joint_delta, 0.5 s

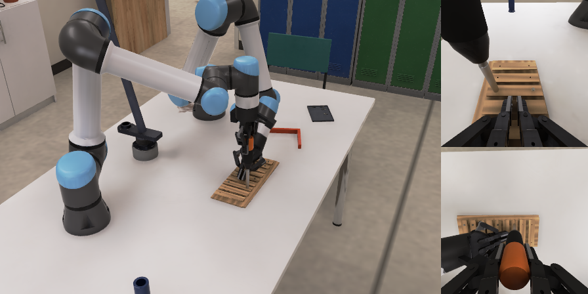R joints 29 9 104 114 91 30, 463 -50 191, 3 0 -100, -2 -100 0, 32. L joints 15 28 133 178 42 112, 428 -7 40, -1 -77 -64, -100 2 0, 8. Camera 1014 -1300 1013, -40 76 -52, 89 45 -2

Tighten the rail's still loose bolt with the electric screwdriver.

R501491493484500501482 L504510498506507504501
